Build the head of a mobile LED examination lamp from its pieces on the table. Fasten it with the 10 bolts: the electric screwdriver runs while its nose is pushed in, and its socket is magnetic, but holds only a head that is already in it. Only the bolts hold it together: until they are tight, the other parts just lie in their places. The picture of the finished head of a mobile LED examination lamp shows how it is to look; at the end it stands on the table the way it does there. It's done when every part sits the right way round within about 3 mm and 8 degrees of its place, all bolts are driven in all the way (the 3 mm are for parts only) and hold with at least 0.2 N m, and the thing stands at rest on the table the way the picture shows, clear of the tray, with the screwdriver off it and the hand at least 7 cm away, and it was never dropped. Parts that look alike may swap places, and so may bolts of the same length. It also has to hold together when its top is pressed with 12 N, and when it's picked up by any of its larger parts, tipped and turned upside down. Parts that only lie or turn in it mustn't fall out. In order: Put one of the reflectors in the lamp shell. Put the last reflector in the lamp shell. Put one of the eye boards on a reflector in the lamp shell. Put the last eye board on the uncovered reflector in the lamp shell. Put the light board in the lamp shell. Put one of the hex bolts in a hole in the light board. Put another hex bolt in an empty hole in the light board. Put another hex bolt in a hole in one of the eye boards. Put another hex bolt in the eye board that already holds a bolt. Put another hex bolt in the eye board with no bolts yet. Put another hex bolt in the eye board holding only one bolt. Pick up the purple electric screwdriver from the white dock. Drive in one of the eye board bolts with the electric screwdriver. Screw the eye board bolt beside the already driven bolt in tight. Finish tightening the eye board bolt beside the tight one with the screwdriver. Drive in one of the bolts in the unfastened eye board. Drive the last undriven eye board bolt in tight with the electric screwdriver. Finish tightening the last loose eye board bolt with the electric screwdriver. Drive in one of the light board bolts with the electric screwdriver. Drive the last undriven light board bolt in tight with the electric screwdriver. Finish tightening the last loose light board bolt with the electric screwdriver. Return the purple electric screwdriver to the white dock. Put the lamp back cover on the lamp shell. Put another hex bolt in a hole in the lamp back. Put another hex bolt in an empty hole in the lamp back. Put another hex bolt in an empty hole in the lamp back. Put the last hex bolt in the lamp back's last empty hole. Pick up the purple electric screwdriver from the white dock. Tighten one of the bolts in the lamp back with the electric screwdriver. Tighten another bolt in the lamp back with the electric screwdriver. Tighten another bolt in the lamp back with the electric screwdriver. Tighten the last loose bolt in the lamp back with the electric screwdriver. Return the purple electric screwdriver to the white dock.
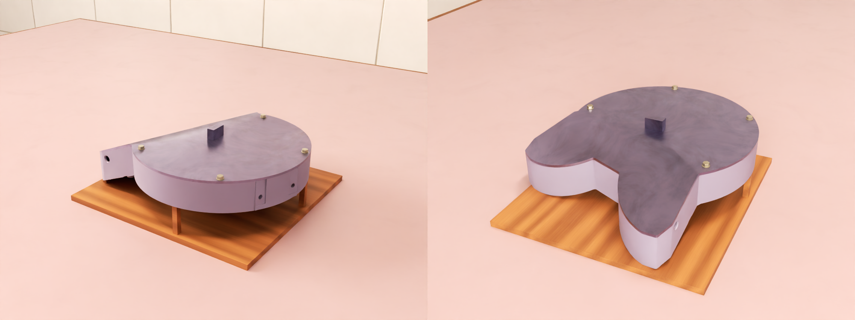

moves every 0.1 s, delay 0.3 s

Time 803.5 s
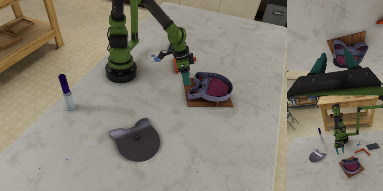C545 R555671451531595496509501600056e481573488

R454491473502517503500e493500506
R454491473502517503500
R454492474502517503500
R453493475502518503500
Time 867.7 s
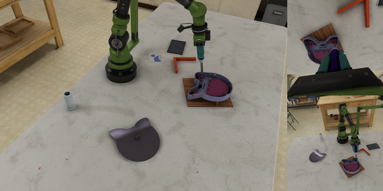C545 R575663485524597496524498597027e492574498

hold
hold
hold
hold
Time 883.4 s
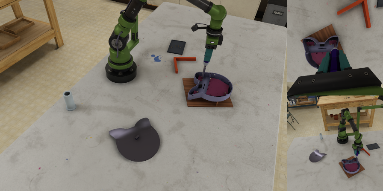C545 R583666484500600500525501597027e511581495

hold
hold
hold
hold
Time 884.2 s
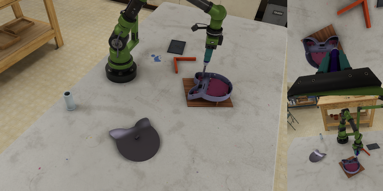C545 R583666484500600500525501597027e511581495

R503504500501500501500
R509505498502500507500
R512505498502500509500
R508504499501500504500
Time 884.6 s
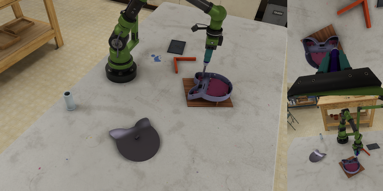C545 R583666484499600500525500597027e511581495

R503503501498500499500
R500503506493499496500
R497503509490499493500
R493502508492499490500
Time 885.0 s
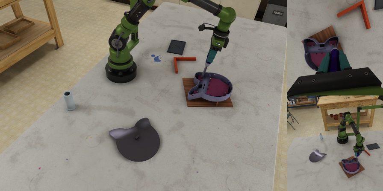C545 R586667483488599502525501597027e520586494

R490502504496499488500
R489502499500499487500
R491502494505499489500
R494502490509499492500
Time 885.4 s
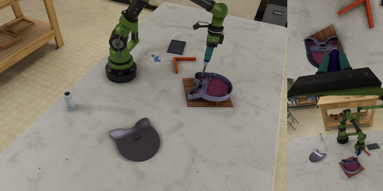C545 R583667487497599490525510596027e514583498

R498502489510500496500
R503502490510500502500
R508503491508499506500
R511504495504499509500
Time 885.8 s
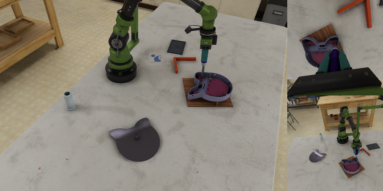C545 R580667484510599498525499597027e504578496

R510503500499500508500
R504503506492500501500
R499502509490500496500
R499500506493500497500
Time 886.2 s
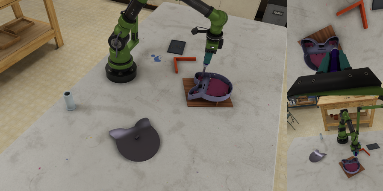C545 R583667481499599510525490596027e511581492

R501499502
hold
hold
hold
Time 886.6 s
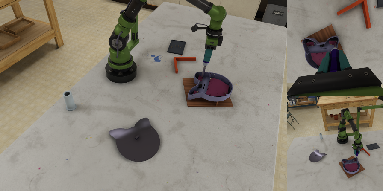C545 R583666484500600500525500597027e511581495

hold
hold
hold
hold
hold
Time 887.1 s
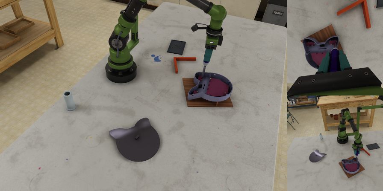C545 R583666484499600500525500597027e511581495

hold
hold
hold
hold
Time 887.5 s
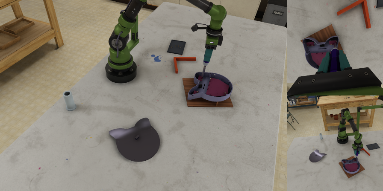C545 R583666484499600500525500597027e511581495

hold
hold
hold
hold
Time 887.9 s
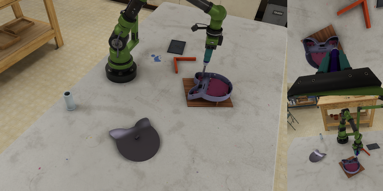C545 R583666484499600500525500597027e511581495

hold
hold
hold
hold
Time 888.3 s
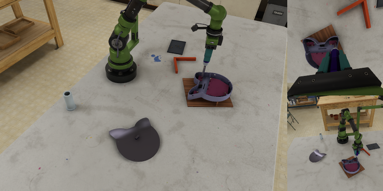C545 R583666484499600500525500597027e511581495

hold
R500498500
R500490500
R501482500
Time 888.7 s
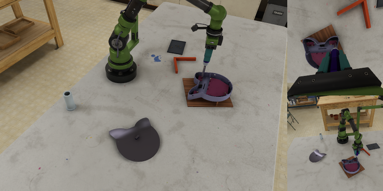C545 R583666484499600500525500597027e511581495

R504477500
R505483500
R505496500501500499500
R504504499
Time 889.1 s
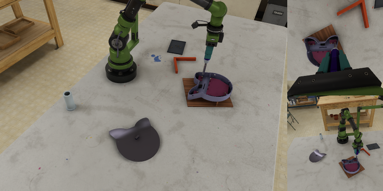C545 R583661484500600500525500597027e510580495

R501503499500500500500
R500500500
hold
hold
